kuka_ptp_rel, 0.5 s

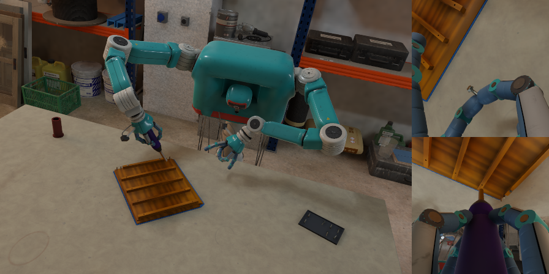R joints 90 68 -93 88 -49 81 10, 441 -278 193, -34 34 -88, -90 -38 20, 29, tips 0 -20 122, 21 0 122, 0 22 122, -21 0 122. L joints 67 35 -86 129 -148 56 -37, 319 -29 86, 27 -60 -76, -91 -41 0, 0, tips 0 5 111, 76 0 122, 0 -6 111, -75 0 122. Torso joints 418. Base. Camera 1486 69 915, -84 -12 -53, -21 97 12

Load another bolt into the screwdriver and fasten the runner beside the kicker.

R: PTP_REL {A1 -7.80, A2 -19.14, A3 5.90, A4 -23.93, A5 18.16, A6 11.07, A7 -4.63}
R: GRIP(14.1)
R: SET_index({index_x 0.0, index_y 0.0, index_z 1.0})
L: PTP_REL {A1 -0.08, A2 -0.10, A3 -0.05, A4 -0.08, A5 -0.09, A6 0.02, A7 0.01}
SET_torso({t1 1.1})
